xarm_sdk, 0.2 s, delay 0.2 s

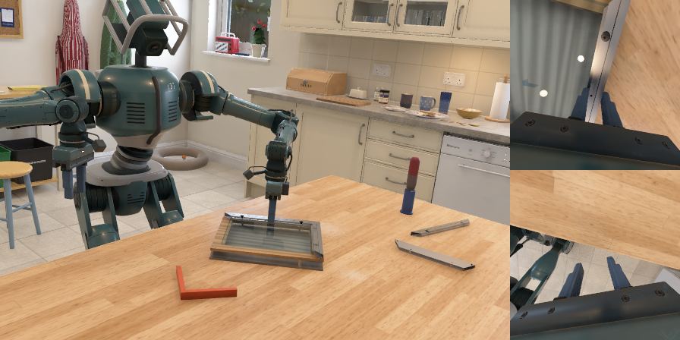R 341 -329 182, 0 0 -100, 62 -78 0, 44. L 469 232 54, 0 -1 -100, -73 69 -1, 23. Base. Camera 1543 -730 614, -74 61 -28, 62 78 7
right.set_servo_cartesian([340.7, -328.5, 182.5, 180.0, -0.1, 38.6])
right.set_gripper_position(337)
left.set_servo_cartesian([468.7, 232.4, 53.9, -179.4, -0.4, -133.3])
left.set_gripper_position(179)
base.move(0.0, 0.0, 0.0)

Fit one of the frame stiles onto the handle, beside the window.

right.set_servo_cartesian([341.0, -328.2, 182.3, 180.0, -0.1, 38.6])
left.set_servo_cartesian([468.9, 231.5, 53.9, -179.5, -0.6, -133.3])
left.set_gripper_position(280)
